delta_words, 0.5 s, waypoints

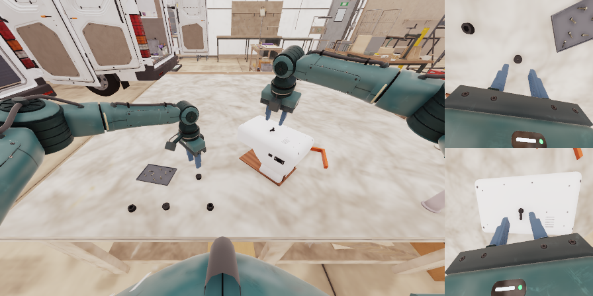R 196 274 495, 12 95 29, 80 8 -59, 42. L -110 417 414, 0 100 -1, -67 0 74, 42. Base. Head 0 40. Camera 523, 0 64 77, 100 0 0

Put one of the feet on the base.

R left 15 up 26 near 27 tipaway 7 ccw 20 tipleft 1 L right 5 down 60 away 3 tipaway 0 B500500500
